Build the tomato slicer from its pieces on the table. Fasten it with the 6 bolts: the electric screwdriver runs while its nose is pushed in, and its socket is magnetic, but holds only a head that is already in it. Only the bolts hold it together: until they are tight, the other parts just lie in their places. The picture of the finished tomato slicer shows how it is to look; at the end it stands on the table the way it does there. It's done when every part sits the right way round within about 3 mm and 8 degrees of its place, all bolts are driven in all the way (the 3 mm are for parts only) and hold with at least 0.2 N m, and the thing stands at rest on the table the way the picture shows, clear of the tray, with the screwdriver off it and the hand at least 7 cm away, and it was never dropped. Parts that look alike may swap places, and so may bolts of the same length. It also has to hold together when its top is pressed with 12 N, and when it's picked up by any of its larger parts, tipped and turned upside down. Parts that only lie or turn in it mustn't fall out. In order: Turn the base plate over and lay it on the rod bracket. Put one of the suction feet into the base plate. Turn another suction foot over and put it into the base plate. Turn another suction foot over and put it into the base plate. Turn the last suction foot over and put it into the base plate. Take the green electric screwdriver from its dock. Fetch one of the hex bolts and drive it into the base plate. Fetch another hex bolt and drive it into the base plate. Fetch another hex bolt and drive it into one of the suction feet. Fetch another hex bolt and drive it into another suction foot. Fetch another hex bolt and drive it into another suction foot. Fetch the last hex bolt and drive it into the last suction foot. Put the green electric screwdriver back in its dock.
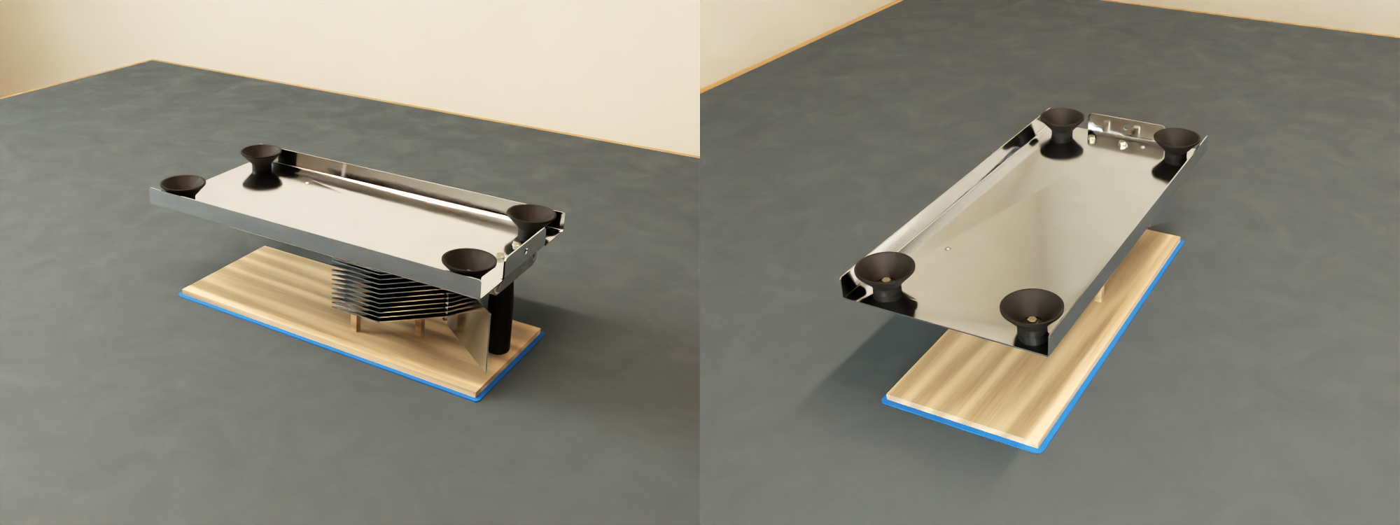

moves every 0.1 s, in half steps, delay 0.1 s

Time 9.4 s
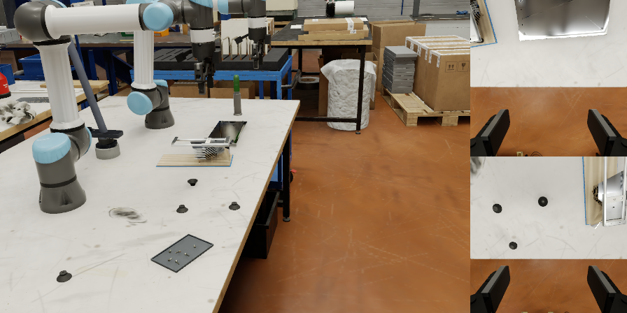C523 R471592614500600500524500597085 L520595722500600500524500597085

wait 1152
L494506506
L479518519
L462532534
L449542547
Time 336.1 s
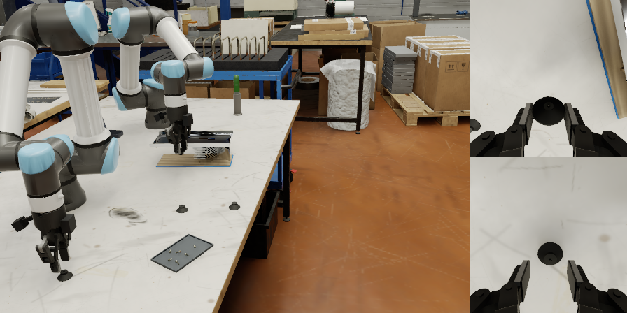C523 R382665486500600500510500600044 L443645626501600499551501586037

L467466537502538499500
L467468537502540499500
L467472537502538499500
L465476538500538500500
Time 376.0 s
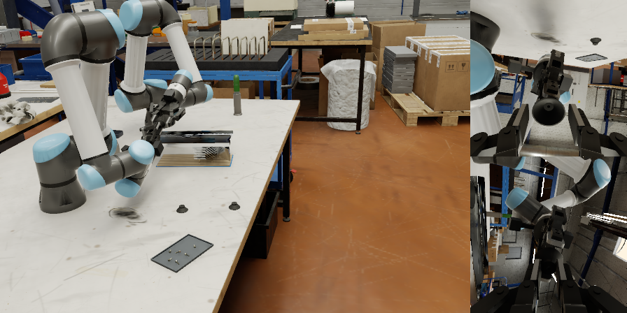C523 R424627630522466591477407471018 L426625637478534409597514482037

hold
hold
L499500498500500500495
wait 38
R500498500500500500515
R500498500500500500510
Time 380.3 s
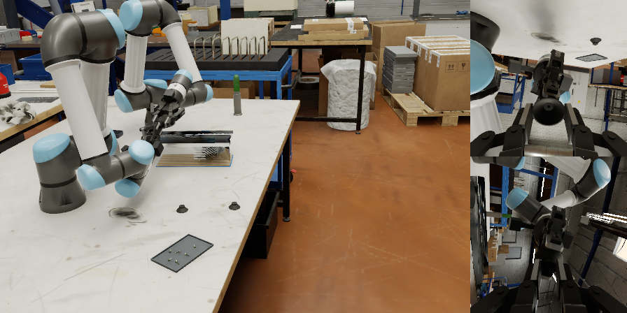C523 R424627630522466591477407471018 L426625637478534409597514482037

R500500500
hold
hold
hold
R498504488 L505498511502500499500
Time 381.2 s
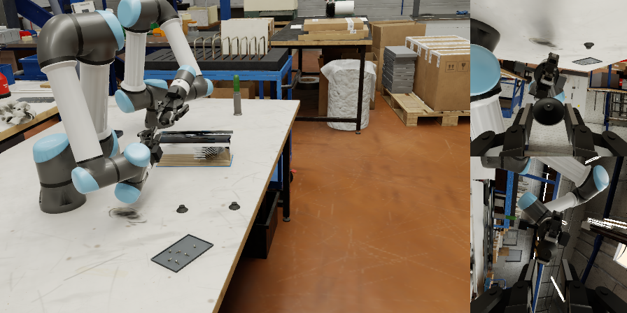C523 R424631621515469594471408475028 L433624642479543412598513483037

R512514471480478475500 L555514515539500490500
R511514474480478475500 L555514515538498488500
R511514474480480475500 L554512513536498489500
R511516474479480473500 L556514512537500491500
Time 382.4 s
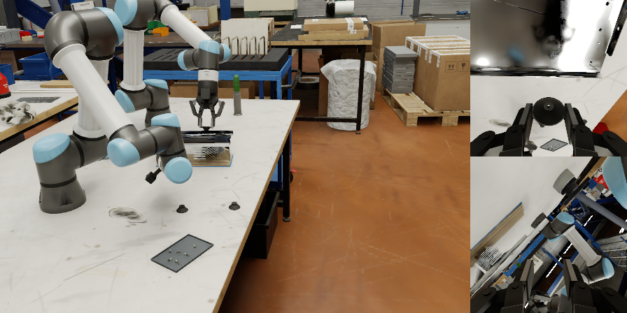C523 R431641603465522591430430490037 L469634650493596471599504490037

R513516473478478475500 L557514510534500490500
R513514475478480475500 L553518509533500490500
R511514476480480475500 L545524509527500492500
R511514474480480475500 L530530508519500494500
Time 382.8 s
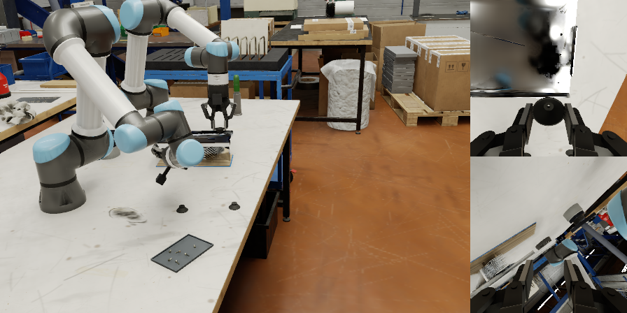C523 R434644597458542580419442488037 L481638653499600495600501490037

R513514473480480475500 L515534502510500497500
R512514471479478473504 L504528499504500499500
R512516471479478473500 L502514499
R513516473477480473497 L500502500499500498500
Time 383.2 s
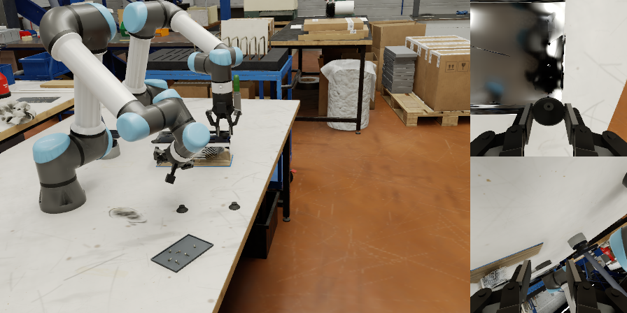C523 R437648590456562565412457481041 L483643653500600500600500490037

R513516473478480475500
R514516471479478473500 L500500500
R513514469479480473500
R513514469477480473500
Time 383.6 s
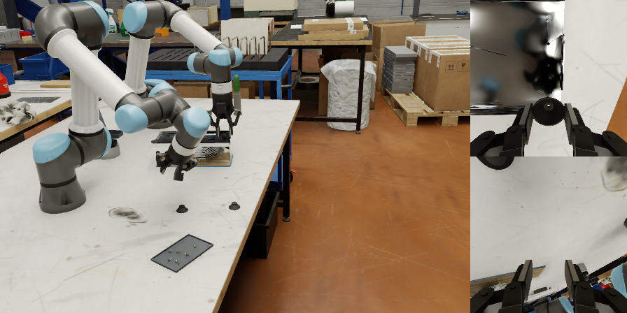C523 R440651584461579548408471473038 L483643653501600499600499490037

R514516471478480475500
R515516473480478475503
R513514473479478473500
R513514473477480473500
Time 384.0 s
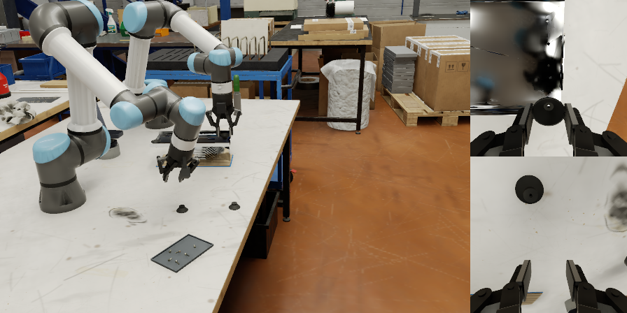C523 R442654578470590532409482463042 L483643653501600499600499490037

R513514473477480473500
R512514471479480473500
R514512471479480473500
R515516473480480475503
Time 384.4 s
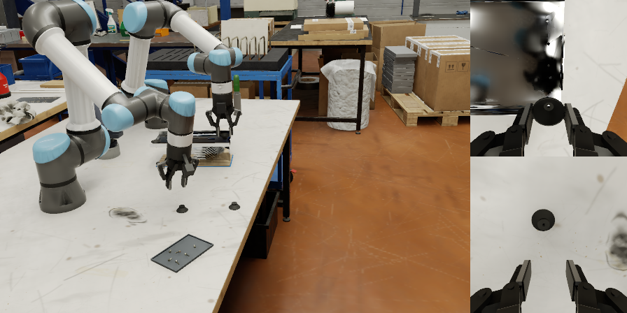C523 R446657571487598512414494450041 L483643653501600499600499490037

R511522476480482477500
R507530481486486481500
R503538491490492488500
R501536498
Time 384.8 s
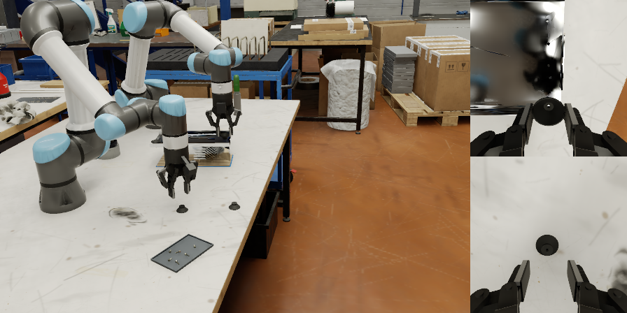C523 R448663567499600500419499441044 L483643653501600499600499490037

R500520500
hold
hold
hold
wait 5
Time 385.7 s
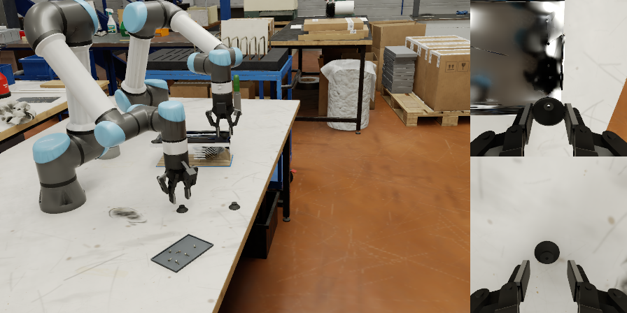C523 R448666567500600500419499441044 L483643653501600499600499490037

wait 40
R500502500500500500480
R502508499 L500508500
R502516501 L499518498
R502520501 L498524499
R502520499 L498522499
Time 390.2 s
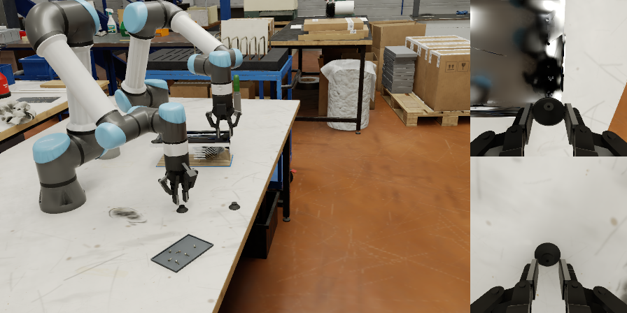C523 R448668567500600500419499441024 L483646653500600499600499490037

R500516500 L500516500
R500510500 L500510500
L500504500
L500504500
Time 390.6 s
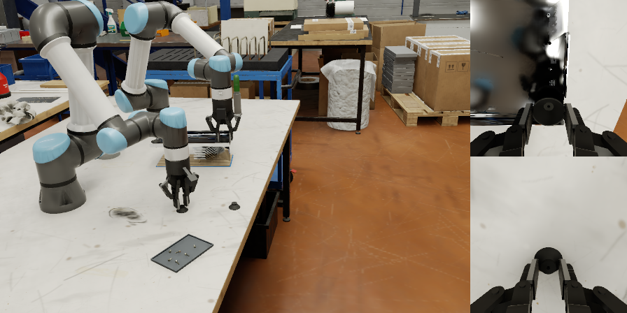C523 R449671567500600500419499441024 L483649653501600499600499490037

L500502500
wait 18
R500498500
hold
hold
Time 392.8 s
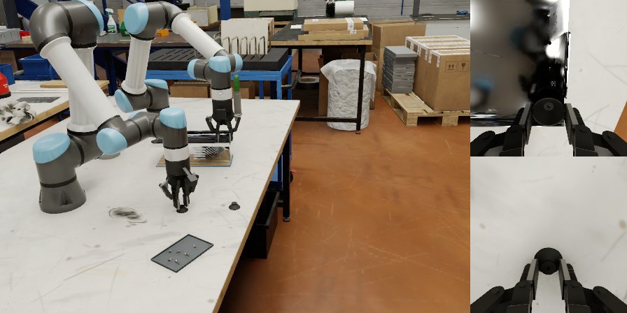C523 R449671567500600500419499441024 L482649653501600499600499490037

hold
hold
R500500500500500500489 L500500500500500500515
L500500500500500500509
hold
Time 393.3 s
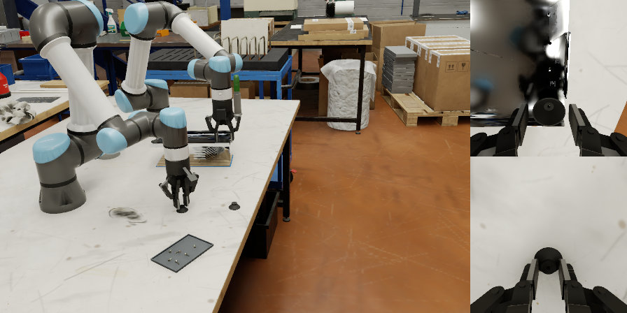C523 R449670567500600499419499441017 L482649653501600499600499490045

hold
L500500500
R500500500500500500495
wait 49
R501494502 L500494500
R500472508503500497500 L499472504497500503500
R503452522508500493500 L497456509492500507504
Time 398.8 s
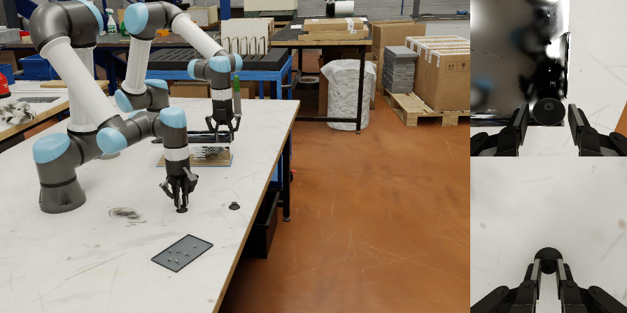C523 R449669567500600500419500441017 L482648653500600499600500490046

R503450551517500487500 L495460518485500513500
R505458578525500480500 L494474527478500517497
R506466590528500477500 L493484533475500520500
R508470596530498476500 L492488534473500523500
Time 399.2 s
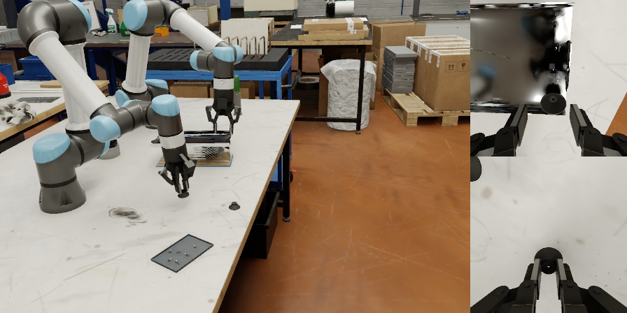C523 R450659580512598513420517442017 L481640658491599486599508490047

R507470598532498476500 L492490536474500525500
R506468596532500476500 L494488535472500525500
R506468594532500476500 L492488536472500523500
R508470594532500476500 L492490534473500523500
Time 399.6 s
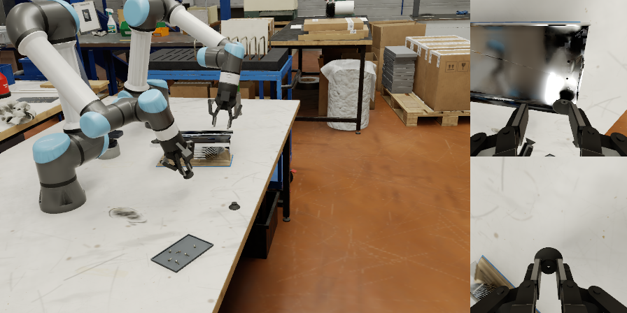C523 R451653598526591531425540448017 L480638664476592469597521487048

R510468595532500476500 L492490534473500523505
R510468595532500476500 L492490534474500525500
R510468595532498474500 L492486534472500523500
R510470595534498473500 L493486533472502523500
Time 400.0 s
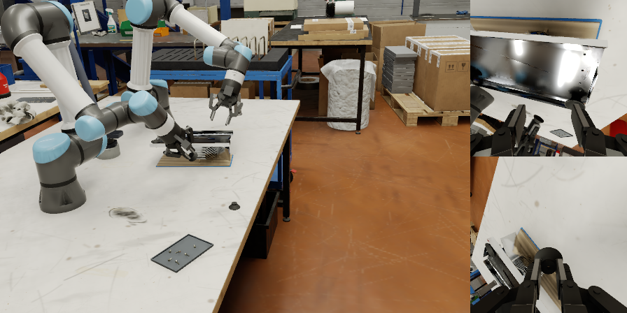C523 R453646621543574552435565461017 L477635672461577450592534481053

R508470596534500473500 L494486535473502523500
R506468596534500473500 L494486535474500525500
R506468596534498473500 L492488536474500525500
R506468596534498475500 L492488536473502523500
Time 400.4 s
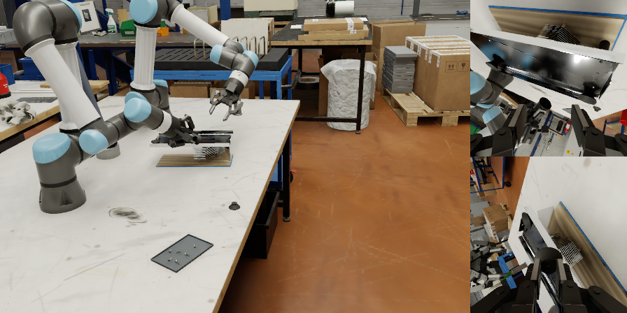C523 R455639642555552565449583477017 L476632680450558436585544473053

R504466597534498473500 L492488536472502523500
R504466595534498473500 L493488533472502523500
R504468597536496472500 L494490535474502525500
R505470593534496473500 L494490535474502525504
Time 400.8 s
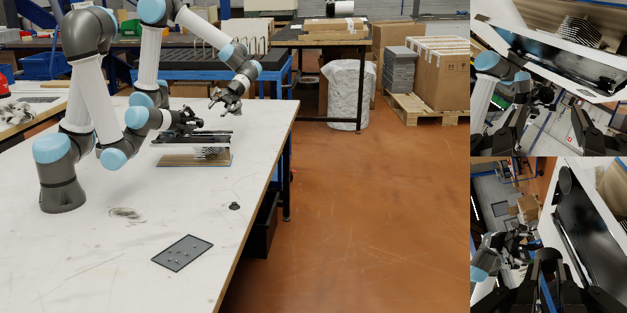C523 R456631662562526574464593496017 L474630688442535426578551463053

R509476583530498476500 L494488535473502523500
R512482574526500482500 L491488532473502523500
R515490556517500488500 L487488521477502520500
R516496539508500493500 L484490509480504517500
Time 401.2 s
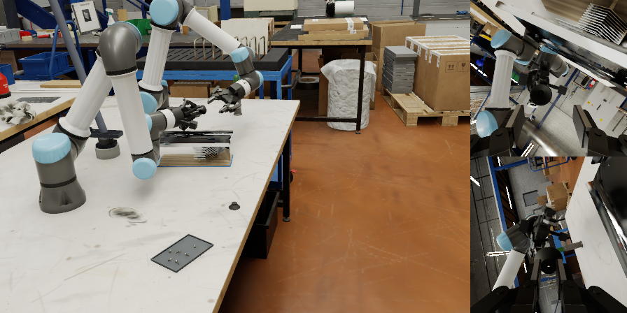C523 R458626678563505577477597513017 L473628694439514422571554455057

R510500518 L478494490487504512500
L472500477492502507500
L472502471497502503503
L478502475
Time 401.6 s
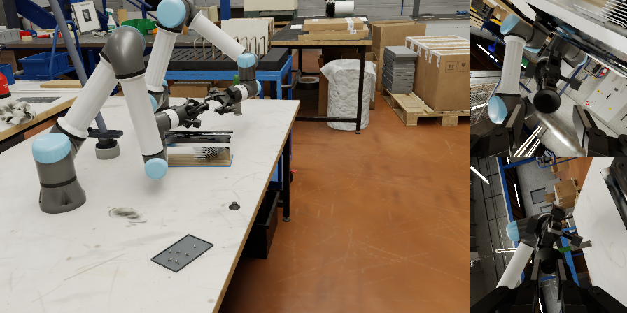C523 R460626683563500578480597516017 L467626692438501422566554448058

R500500500 L490502486500500500494
L497500497500500500500
hold
hold
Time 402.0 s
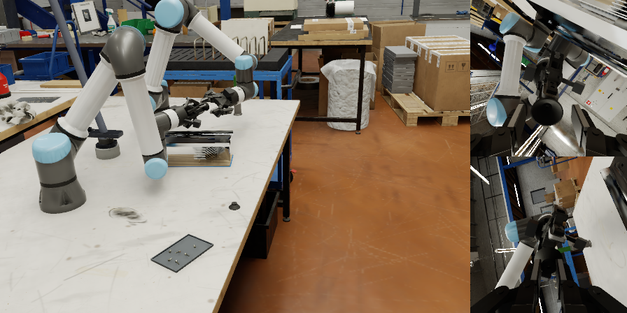C523 R460626683563500578480597516017 L465626689437501422565555448054

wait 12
L500500500500500500478
hold
hold
hold
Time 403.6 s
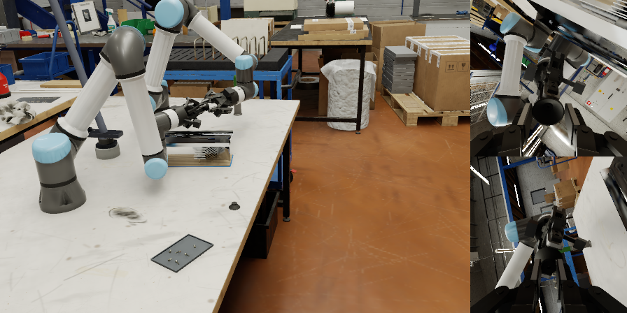C523 R460626683563500577480597516018 L465626690437500422565555448037

hold
L500500500500500500495
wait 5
R500500500500500500514
R500500500500500500510
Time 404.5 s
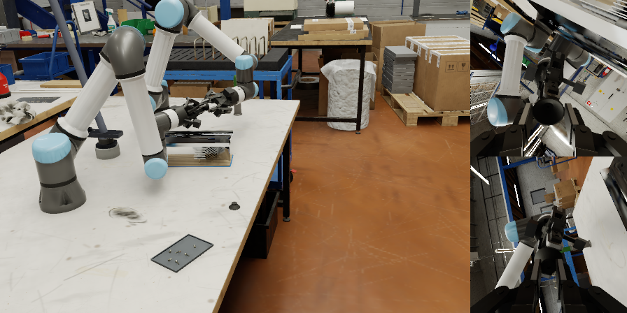C523 R460626683563500577480597516019 L465626690437501422565555448037

hold
hold
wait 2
R496500493 L504502505502500499500
R484502474499502502500 L510502518505500496500
